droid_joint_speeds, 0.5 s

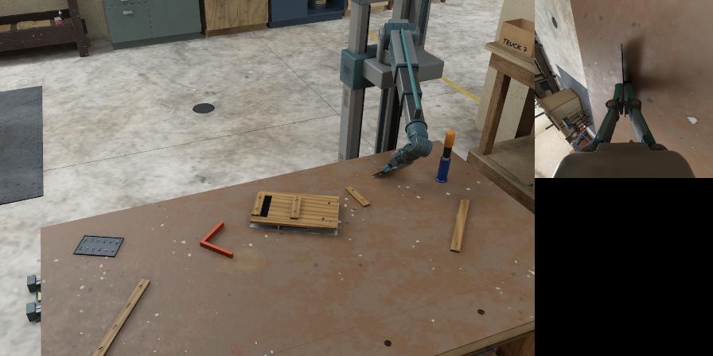R joints 25 78 159 156 -23 -109 52, 596 -349 28, -61 -13 -78, 77 15 -62, 0. Torso joints 640. Base. Camera 2097 -1420 1209, -78 28 -56, 35 94 -2

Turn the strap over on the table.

[0.13, 0.08, -0.066, -0.066, 0.36, 0.47, -0.07, 1.00, 0.000, 0.000, 0.000, 0.000]
